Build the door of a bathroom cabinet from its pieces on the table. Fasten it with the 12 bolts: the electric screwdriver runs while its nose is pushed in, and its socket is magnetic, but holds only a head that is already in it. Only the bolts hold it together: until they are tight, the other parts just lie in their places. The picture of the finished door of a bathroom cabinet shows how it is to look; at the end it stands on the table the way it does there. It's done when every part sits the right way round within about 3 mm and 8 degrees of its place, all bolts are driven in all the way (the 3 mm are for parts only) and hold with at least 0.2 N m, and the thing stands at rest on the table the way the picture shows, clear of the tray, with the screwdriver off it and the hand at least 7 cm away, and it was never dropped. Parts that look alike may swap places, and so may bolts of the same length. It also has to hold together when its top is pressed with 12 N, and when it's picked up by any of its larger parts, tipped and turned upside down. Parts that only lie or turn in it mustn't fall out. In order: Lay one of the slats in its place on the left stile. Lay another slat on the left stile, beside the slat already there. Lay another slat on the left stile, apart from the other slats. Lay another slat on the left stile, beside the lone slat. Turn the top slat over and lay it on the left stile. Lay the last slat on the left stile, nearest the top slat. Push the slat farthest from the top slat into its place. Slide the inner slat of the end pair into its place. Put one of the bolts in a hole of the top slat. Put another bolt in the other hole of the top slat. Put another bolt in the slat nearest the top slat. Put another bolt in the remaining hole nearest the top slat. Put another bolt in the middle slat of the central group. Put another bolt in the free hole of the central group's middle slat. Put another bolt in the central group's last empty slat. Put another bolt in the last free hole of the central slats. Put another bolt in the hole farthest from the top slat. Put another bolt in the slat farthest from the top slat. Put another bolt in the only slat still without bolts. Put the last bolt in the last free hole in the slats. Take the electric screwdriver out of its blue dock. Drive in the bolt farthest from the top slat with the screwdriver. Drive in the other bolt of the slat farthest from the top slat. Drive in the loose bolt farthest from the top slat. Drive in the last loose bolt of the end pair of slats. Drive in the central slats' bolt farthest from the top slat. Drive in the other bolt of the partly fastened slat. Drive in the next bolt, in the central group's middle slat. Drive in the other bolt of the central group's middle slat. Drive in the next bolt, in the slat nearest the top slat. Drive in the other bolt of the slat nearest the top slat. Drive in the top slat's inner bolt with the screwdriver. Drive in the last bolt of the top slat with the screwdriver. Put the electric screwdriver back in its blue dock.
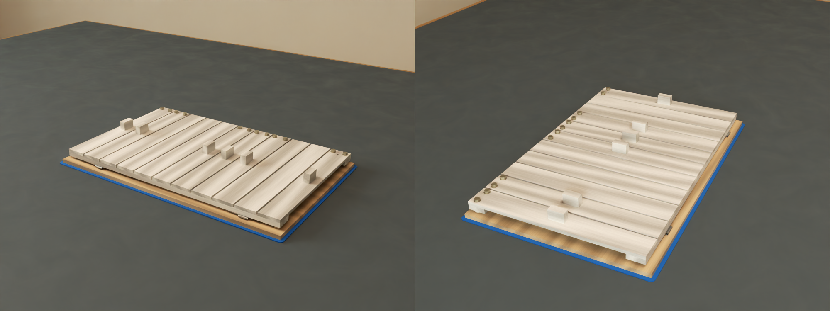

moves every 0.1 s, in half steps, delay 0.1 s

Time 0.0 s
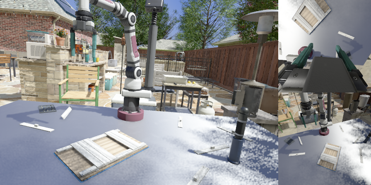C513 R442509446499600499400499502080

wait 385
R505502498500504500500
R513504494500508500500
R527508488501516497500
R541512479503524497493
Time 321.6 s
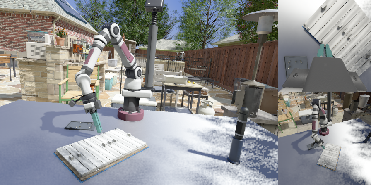C513 R466593436534594498495499400006

hold
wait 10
R498502501
R498506501
R500508500
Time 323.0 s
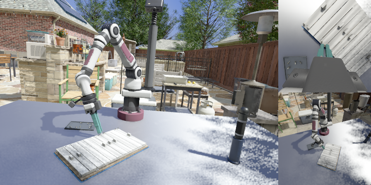C513 R466593436534594498495499400006

R501508502
hold
hold
hold
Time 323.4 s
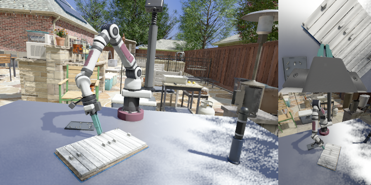C513 R466595436534594497495499400006

hold
hold
R500502500
R500504500
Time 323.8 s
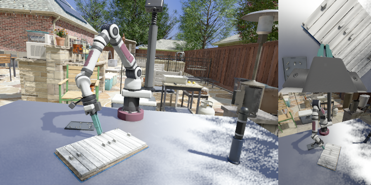C513 R466595436534594497495499400006

R500504500500500500514
R500502500500500500505
hold
hold
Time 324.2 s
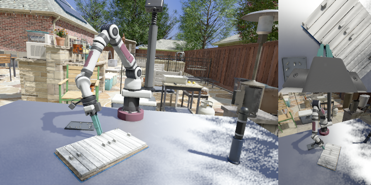C513 R466595436534594498495499400014

hold
hold
hold
hold
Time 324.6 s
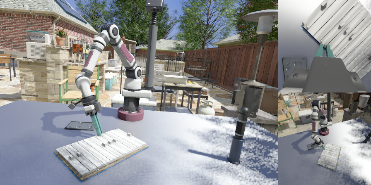C513 R466595436534594498495499400011

hold
hold
hold
hold
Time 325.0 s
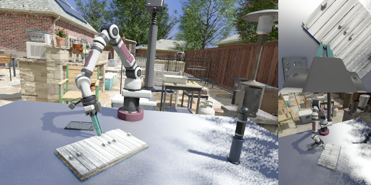C513 R466595436534594498495499400011

hold
hold
hold
hold
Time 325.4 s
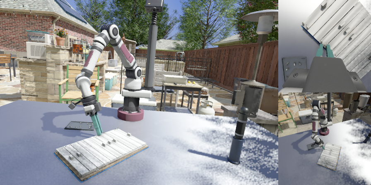C513 R466595436534594498495499400011

hold
hold
hold
hold
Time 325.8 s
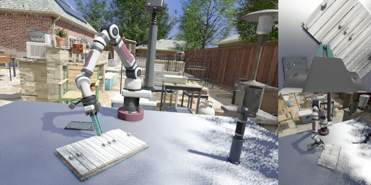C513 R466595436534594498495499400011

hold
hold
hold
hold
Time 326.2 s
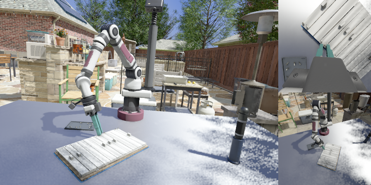C513 R466595436534594498495499400011

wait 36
R500498500
R500496500
R498490501
R498484501500502500500
R496480502504506498500
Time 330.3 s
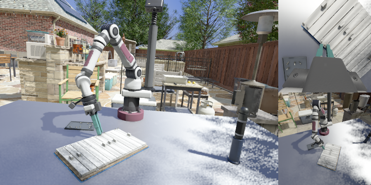C513 R466594436534594498495499400011

R495480502507512497500
R492480506513520494500
R489482509518526492500
R485486511520528491500
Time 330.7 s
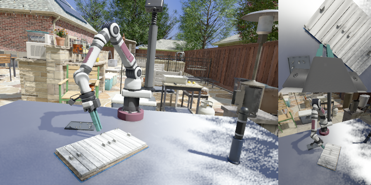C513 R465590437536593499487504401011

R485490511522530490500
R485492511522532490500
R483494512523532492500
R485494511523530492500
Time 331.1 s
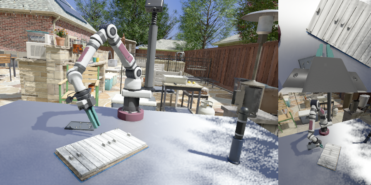C513 R462588439543590504467520408011

R485492511523530492500
R484492509525530491500
R484492509525530491500
R484494509525530493500
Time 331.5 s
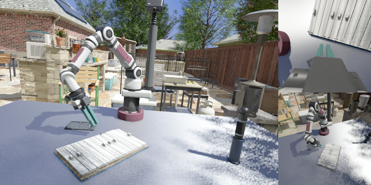C513 R459586441549587509450536422011

R485494511524530494500
R485494511524530494500
R485494511524530494500
R484496509525530493500
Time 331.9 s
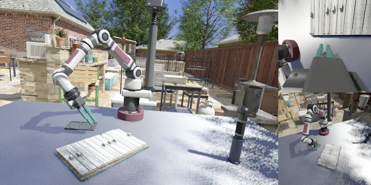C513 R456585443556582512437551442011

R483496510526530495500
R483496510526530495500
R484496509526530495500
R484498509525528493500
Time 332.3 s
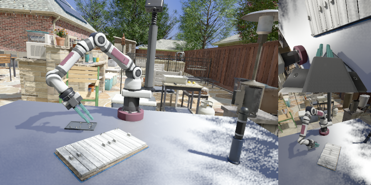C513 R452584445562578513429562467011

R483498510524528496500
R483498510524528496500
R484498509526530495500
R483500510526530495500
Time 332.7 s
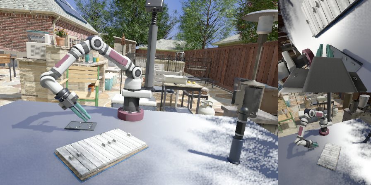C513 R448583447567573514427568493011

R483500510526528495500
R482500508526528495500
R482502508527528497500
R482504508527530497500
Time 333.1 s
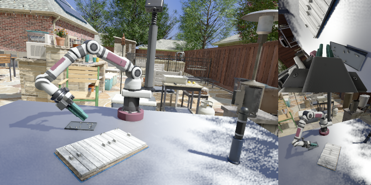C513 R445583449573568512432570522011

R483504510527530497500
R483504510526528495500
R482504508526528495500
R482504508526528495500
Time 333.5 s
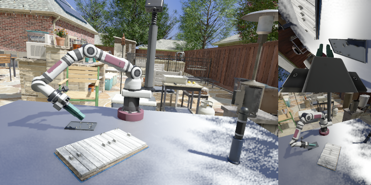C513 R441584451577563509441565548011

R480504509527528497500
R480506509527528497500
R480506509527530497500
R482508508526530495500
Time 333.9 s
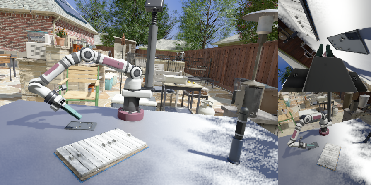C513 R437585453580560505455555570011

R479508507526528495500
R479510507526528495500
R479510507526528495500
R479510507526528495500
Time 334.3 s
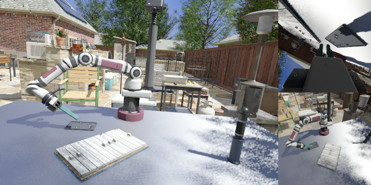C513 R433587455583556499473541587011

R479512507526528495500
R479512507526528495500
R480514509526528495500
R478514510526528495500
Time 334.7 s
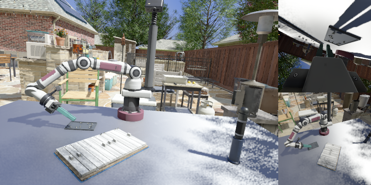C513 R429589456584554493493524597011

R480516509525528493500
R484518507523524492500
R485520505519520494500
R488516503512514497500
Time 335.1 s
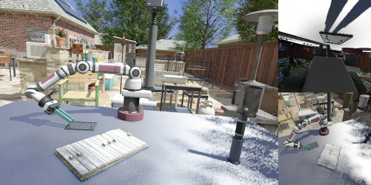C513 R425592458585552486512506599011

R495514502506508499500
R498508501
hold
hold
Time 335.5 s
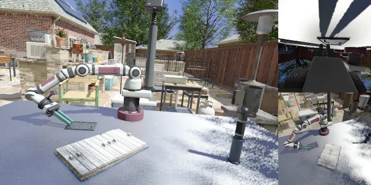C513 R423595459584551484519500598011

hold
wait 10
R500502500
R500504500
R500506500
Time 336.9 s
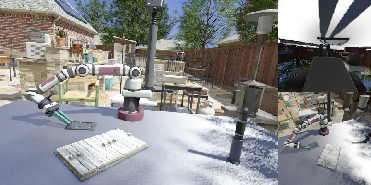C513 R423595459584551484519500598011

R499510498
R499514498
R500516500
R500514500
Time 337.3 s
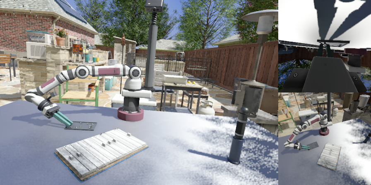C513 R423597459584551484519500598011

R499510498
hold
R500504500
hold
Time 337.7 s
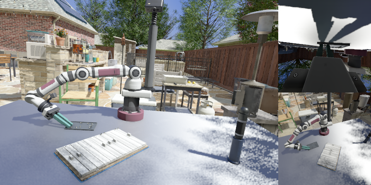C513 R423599458584551484519500598011

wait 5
R500502500
R500502500501500502489
hold
hold
hold
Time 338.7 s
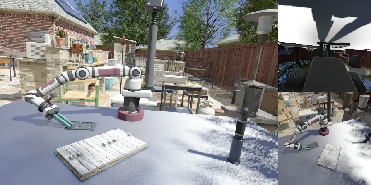C513 R423599458584551484519500598011

hold
hold
hold
hold
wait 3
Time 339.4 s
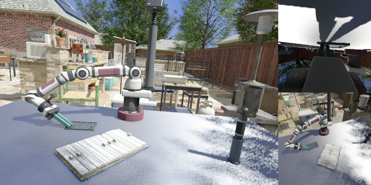C513 R423599458584551484519500598006

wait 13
R500500500
R498496501
R500490500
R504484498503500501500
R506480495506504504500
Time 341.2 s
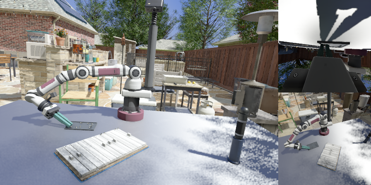C513 R423598458584552484519500598006

R514476492510508508500
R520474486515514513500
R527474481519518518500
R530476480522520519500
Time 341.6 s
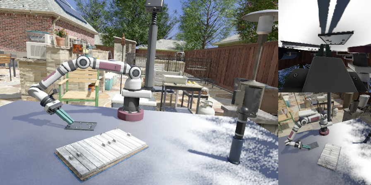C513 R426593456579559482527494596006

R531478477524522520500
R531480477525524522500
R532484479525522522500
R530486480525522522500
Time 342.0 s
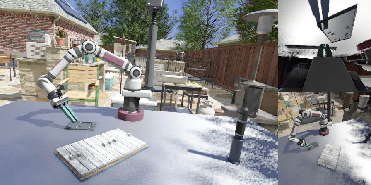C513 R433589452566573481543484589006

R530486480525522522500
R530488480523522522500
R530490480522522521500
R530492480524524520500
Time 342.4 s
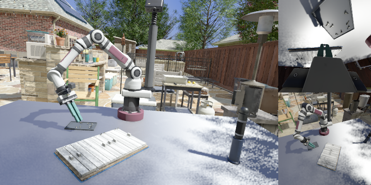C513 R439586448550585486560478577006

R531494482524522520500
R533496481525522522500
R533498481523522522500
R531498482522524521500
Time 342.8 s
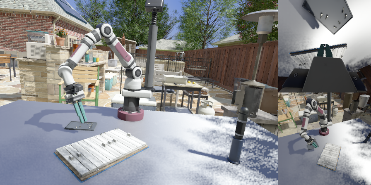C513 R446585444535594495575476562006

R531500482522524521500
R531502482524522520500
R532504483525522522500
R532506483523524522500
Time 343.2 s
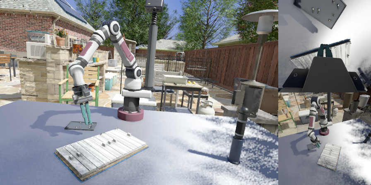C513 R452585440520598506587479546006

R534508483523524522500
R533510481522524521500
R533510481522522521500
R532514483522522519500
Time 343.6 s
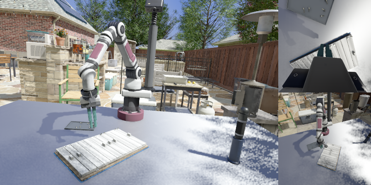C513 R459587436506598521595488528006

R529518487519520518500
R524520489516516515500
R516522493511510510500
R509520496507506506500
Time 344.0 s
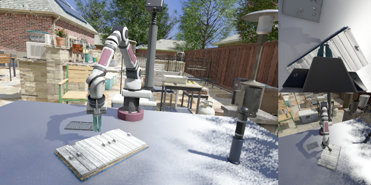C513 R464590433498594533599497514006

R504516498
R502508499
hold
R500500500
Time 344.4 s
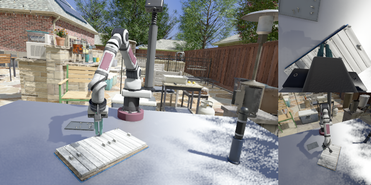C513 R465593433497594535599498513006

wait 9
R500502500
R500506500
R500508500
R500508500
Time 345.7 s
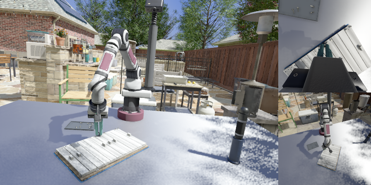C513 R465594433497594535599498513006

R500506500
R500504500
hold
hold
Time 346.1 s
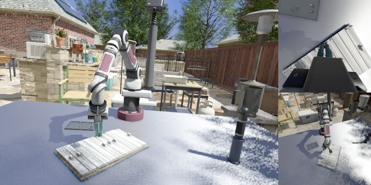C513 R465595433497594535599498513006

hold
hold
hold
R500502500500500500514
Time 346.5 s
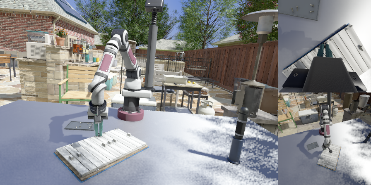C513 R465595433497594535599498513006

R500502500500500500505
hold
hold
hold
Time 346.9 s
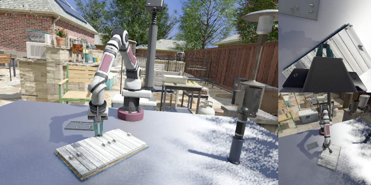C513 R465595433497594535599498513011

hold
hold
hold
hold
